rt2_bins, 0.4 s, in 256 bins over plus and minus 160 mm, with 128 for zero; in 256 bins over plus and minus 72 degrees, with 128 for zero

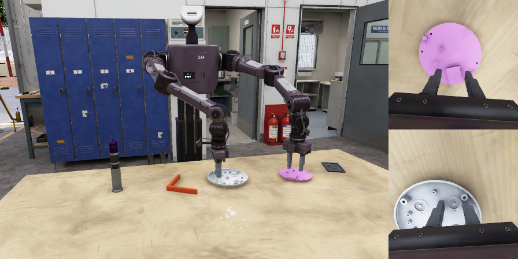R 500 32 780, 0 0 -100, -99 15 0, 35. L 593 363 816, 0 0 -100, 89 46 -1, 46. Base. Camera 1615 -292 1273, -95 18 -24, 19 98 -2

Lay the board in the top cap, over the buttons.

0 128 128 128 128 128 128 173 132 124 113 128 128 155 149 128 128 128
